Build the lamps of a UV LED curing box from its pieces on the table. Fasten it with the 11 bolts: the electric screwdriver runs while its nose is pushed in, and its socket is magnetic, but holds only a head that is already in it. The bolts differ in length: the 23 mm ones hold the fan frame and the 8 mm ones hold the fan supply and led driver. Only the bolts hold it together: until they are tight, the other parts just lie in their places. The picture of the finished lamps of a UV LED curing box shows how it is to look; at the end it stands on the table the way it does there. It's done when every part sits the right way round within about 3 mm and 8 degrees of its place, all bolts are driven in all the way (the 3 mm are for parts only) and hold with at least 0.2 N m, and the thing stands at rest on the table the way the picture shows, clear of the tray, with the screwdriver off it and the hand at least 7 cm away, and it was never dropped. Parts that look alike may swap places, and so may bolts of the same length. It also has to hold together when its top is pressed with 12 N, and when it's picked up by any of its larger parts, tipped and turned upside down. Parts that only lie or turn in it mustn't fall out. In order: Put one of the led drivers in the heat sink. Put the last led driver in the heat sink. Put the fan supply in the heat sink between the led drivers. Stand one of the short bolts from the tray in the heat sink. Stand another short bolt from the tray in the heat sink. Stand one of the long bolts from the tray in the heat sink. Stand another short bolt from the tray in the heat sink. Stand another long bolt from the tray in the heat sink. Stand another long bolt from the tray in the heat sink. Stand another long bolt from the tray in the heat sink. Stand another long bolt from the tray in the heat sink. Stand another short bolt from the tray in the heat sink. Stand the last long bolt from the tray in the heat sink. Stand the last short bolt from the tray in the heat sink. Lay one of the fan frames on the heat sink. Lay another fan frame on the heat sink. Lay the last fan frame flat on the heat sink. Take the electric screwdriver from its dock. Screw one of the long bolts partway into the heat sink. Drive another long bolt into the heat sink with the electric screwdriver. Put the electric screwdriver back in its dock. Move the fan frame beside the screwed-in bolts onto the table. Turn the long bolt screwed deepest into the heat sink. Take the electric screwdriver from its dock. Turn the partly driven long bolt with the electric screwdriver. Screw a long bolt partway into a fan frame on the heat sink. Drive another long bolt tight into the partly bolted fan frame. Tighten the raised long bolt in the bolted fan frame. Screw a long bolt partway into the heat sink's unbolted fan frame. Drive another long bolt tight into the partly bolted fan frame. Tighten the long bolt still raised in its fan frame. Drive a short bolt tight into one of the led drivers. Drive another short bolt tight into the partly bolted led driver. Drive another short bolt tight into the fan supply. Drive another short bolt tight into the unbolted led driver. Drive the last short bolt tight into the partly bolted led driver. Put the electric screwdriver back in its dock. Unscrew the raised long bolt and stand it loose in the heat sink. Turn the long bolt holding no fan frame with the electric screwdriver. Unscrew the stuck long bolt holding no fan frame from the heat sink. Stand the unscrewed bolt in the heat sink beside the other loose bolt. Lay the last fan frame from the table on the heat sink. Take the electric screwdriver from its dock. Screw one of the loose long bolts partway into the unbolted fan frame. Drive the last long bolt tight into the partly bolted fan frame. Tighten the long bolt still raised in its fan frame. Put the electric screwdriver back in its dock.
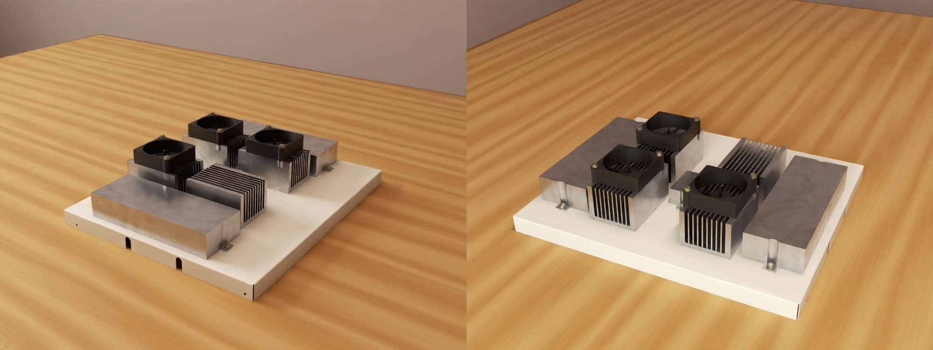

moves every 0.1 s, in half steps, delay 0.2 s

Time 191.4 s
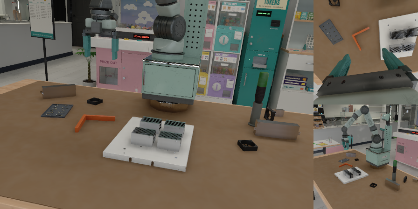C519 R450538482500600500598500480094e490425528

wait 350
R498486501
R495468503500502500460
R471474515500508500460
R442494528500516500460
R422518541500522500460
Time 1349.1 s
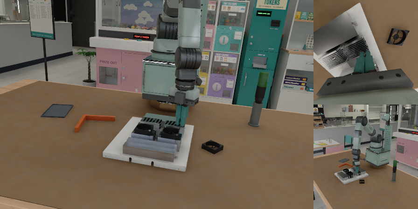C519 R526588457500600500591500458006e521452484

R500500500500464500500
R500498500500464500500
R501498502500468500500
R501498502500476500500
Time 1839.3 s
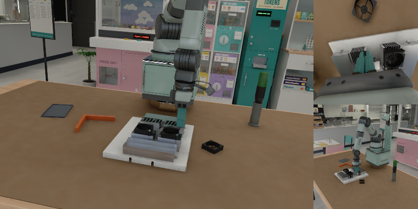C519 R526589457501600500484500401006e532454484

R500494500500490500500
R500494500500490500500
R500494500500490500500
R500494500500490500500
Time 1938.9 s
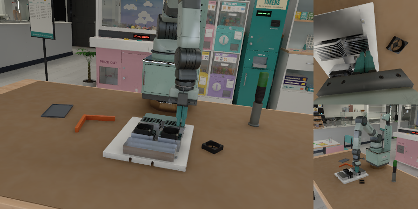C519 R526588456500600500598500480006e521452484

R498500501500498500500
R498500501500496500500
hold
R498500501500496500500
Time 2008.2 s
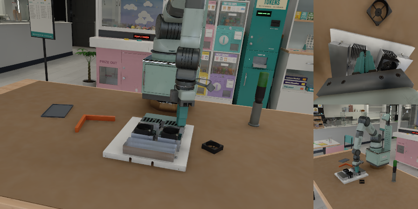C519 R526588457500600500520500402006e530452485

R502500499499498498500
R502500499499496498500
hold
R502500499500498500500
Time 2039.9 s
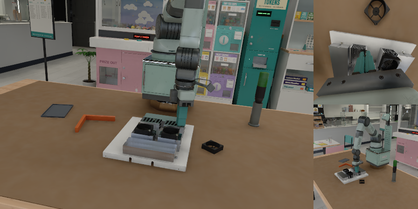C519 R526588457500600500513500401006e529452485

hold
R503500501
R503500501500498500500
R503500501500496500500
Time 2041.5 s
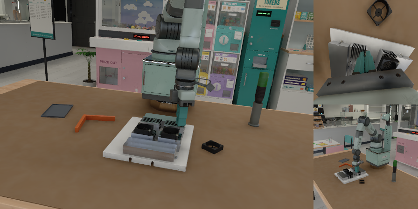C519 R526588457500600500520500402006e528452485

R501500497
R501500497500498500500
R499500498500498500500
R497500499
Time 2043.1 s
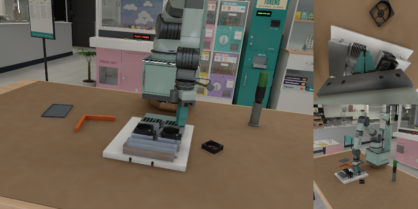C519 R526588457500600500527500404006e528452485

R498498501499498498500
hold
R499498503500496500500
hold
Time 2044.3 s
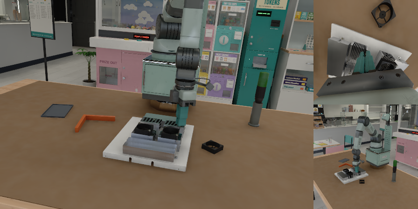C519 R526588457500600500532500405006e527452485

R497500499500498500500
R498500501500498500500
R500500500500498500500
R501500502500496500500
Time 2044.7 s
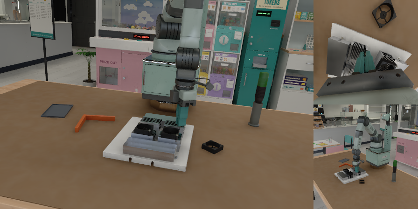C519 R526588457500600500534500406006e527452485

hold
R503500501
R502500499500498500500
hold
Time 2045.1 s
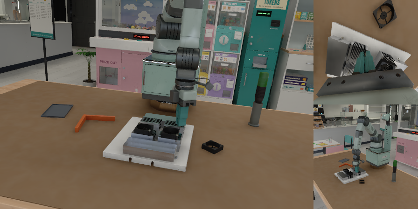C519 R526588457500600500535499406006e527452485

R501500497500496500500
hold
R499500498
R497500499500498500500
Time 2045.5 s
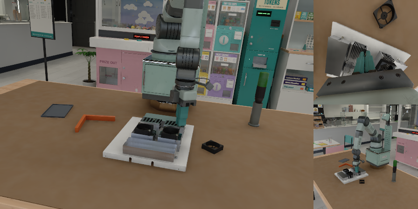C519 R526588457500600500537500407006e527452485

R498500501500496500500
hold
R499500503500498500500
R499498503500498500500
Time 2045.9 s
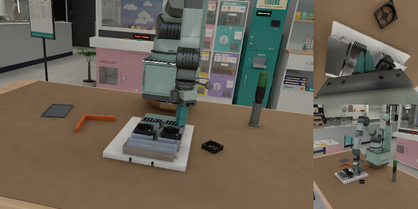C519 R526588457500600500539500408006e527452485

R501498502500496500500
hold
R503498501
R502498499500498500500
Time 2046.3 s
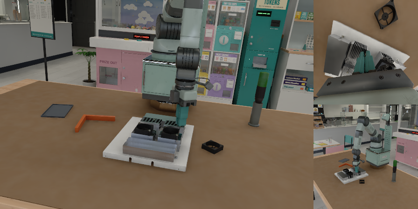C519 R526588457500600500540499409006e527452485

R501498497500496500500
hold
R499498498500498500500
R499500498500498500500
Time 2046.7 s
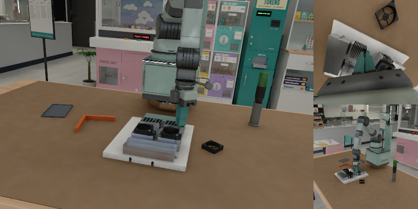C519 R526588457500600500542500409006e527452485

R498500501500496500500
hold
hold
R500498500500498500500
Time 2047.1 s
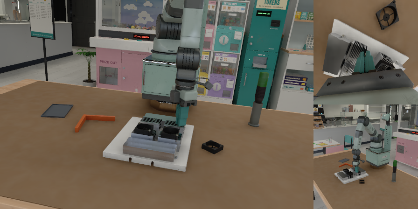C519 R526588457500600500544500410006e527452485

hold
hold
hold
hold
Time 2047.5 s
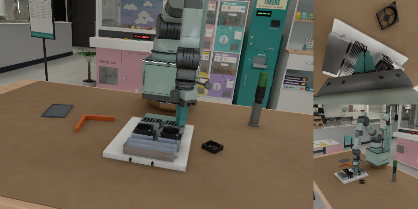C519 R526588457500600500545500410006e527452485

hold
R500498500500500500515
R500498500500500500504
R500498500500502500500
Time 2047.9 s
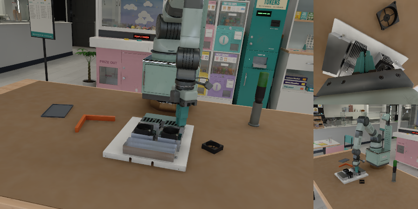C519 R526588457500600500545500410006e527452485

R500500500500512500500
R500500500500524500500
R500500500500532500500
R500500500500532500500
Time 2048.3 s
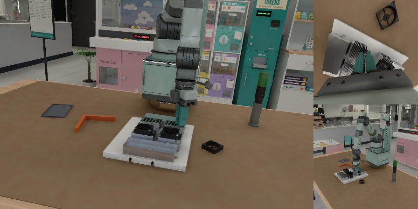C519 R526587457500600500540500408010e527452485

R500502500500532500500
R500502500500530500500
R500500500500520500500
hold
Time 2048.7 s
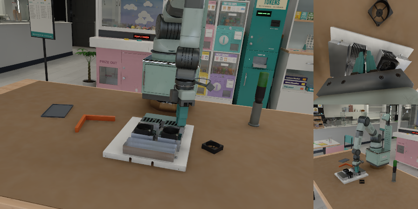C519 R526588456500600500517500401010e529452485

hold
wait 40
R500500500500500500490
hold
hold
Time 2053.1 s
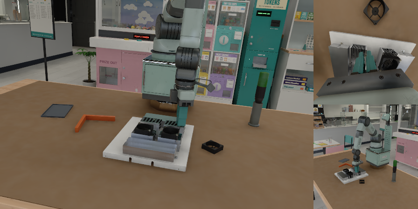C519 R526587456500600500512500401010e529452485

hold
hold
hold
R502500499500498500500
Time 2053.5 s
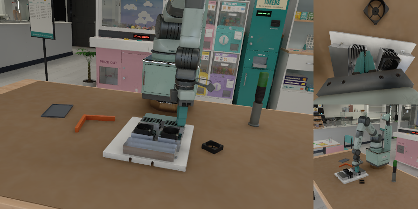C519 R526587457500600500512500401006e529452485

hold
R500500500500498500500
R500500500500496500500
hold
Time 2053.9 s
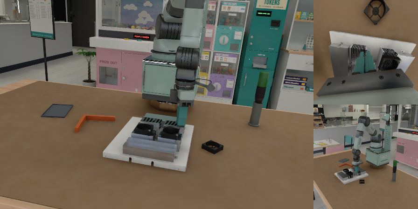C519 R526587457500600500512500401006e530452485

hold
R500500500500498500500
R500500500500496500500
hold
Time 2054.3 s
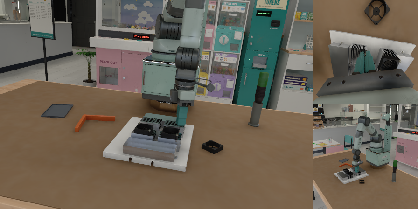C519 R526587457500600500514500401006e529452485

R500500500500498500500
R500500500500498500500
R500500500500496500500
hold
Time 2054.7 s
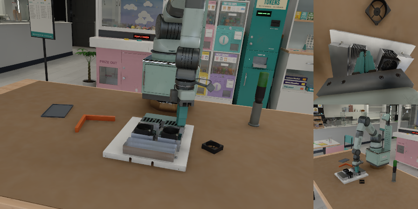C519 R526587457500600500516500401006e529452485

hold
R500500500500498500500
R500500500500496500500
hold
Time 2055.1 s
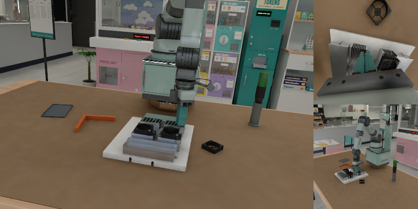C519 R526587457500600500518500402006e529452485

hold
R500500500500498500500
R501500502500496500500
hold
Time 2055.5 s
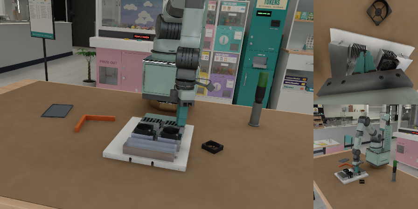C519 R526587457500600500520500402006e529452485

R501502502500498500500
R501502502502498499500
R501502502502496499500
hold
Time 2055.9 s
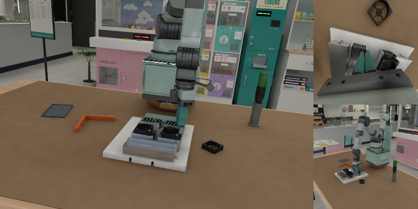C519 R526587457500600500522500402006e529452485

R501502502500498500500
R503502501500498500500
hold
R502502499500496500500
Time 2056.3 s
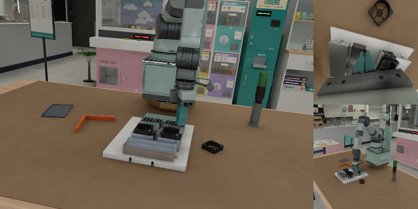C519 R526587457500600500523500403006e529452485

hold
hold
R502500499499498498500
R502500499499496498500
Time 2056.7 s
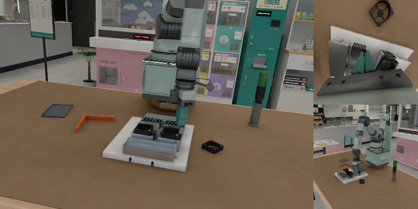C519 R526587457500600500525500403006e529452485

hold
R502502499500498500500
R502502499500498500500
R500502500500496500500
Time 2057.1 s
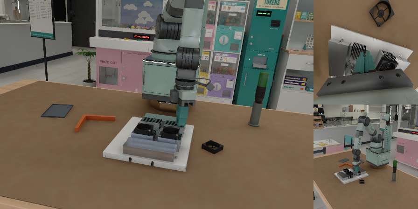C519 R526587457500600500527500404006e528452485

hold
R502502499500498500500
R502502499500498500500
R500500500500496500500
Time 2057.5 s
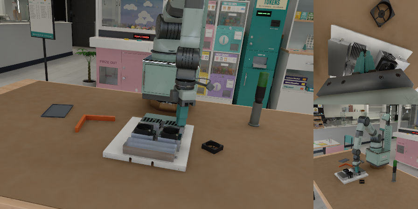C519 R526587457500600500529500404006e528452485

hold
R500500500500498500500
R500500500500498500500
hold
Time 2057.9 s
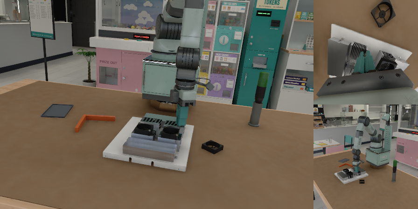C519 R526587457500600500531500405006e528452485

R500500500500496500500
hold
hold
R500500500502498499500
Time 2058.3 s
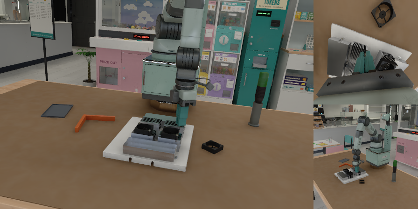C519 R526587457500600500533500405006e528452485

R500500500502496499500
hold
R500500500499498498500
R500500500499498498500
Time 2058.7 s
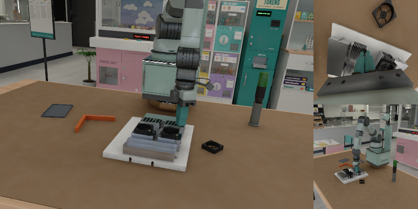C519 R526587457500600500534500406006e528452485

R500500500500496500500
hold
R500500500500498500500
R500500500500498500500
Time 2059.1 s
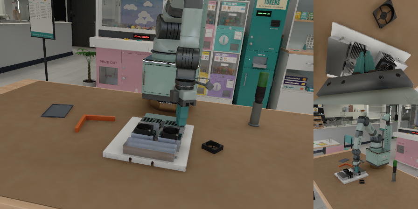C519 R526587457500600500536500407006e527452485

hold
R500500500500496500500
hold
hold
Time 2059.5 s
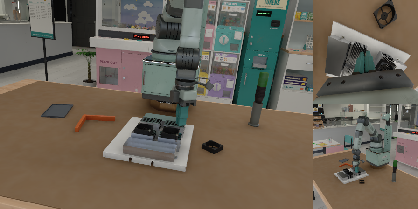C519 R526587457500600500537500407006e527452485

R500500500500498500500
R500500500500496500500
hold
R500500500500498500500
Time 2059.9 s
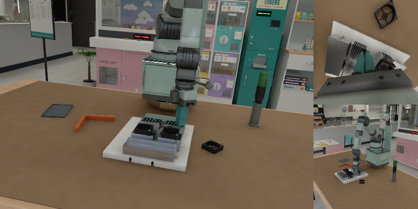C519 R526587457500600500539500408006e527452485

R500500500500498500500
R500500500500496500500
hold
R500500500500498500500
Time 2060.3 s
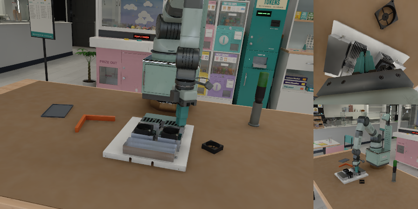C519 R526587457500600500541500409006e527452485

R500500500500498500500
R500500500500496500500
hold
R500500500500498500500
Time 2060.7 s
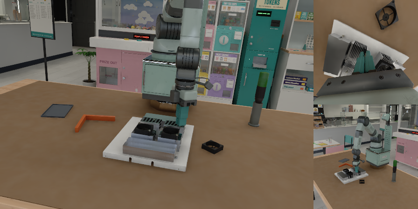C519 R526587457500600500542500409006e527452485

R500500500500498500500
R500500500500498500515
R500500500500498500504
hold
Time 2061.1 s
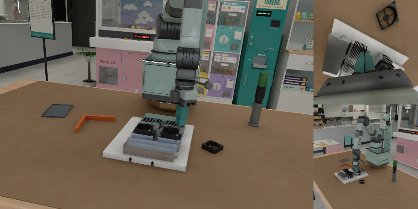C519 R526587457500600500544500410006e527452485

hold
hold
hold
hold
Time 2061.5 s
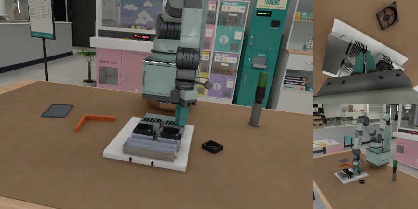C519 R526587457500600500545500411010e526452485

hold
hold
hold
hold
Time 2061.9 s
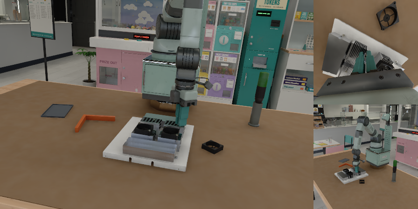C519 R526587457500600500545500411010e526452485

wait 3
R500500500500508500500
R500500500500518500500
R500500500500530500500
R500500500500540500500
R498500501500540500500
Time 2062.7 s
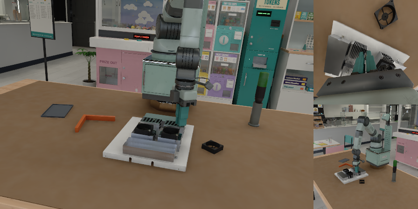C519 R526587457500600500534500406010e527452485

R501500502500532500490
R501500502500518500500
hold
hold
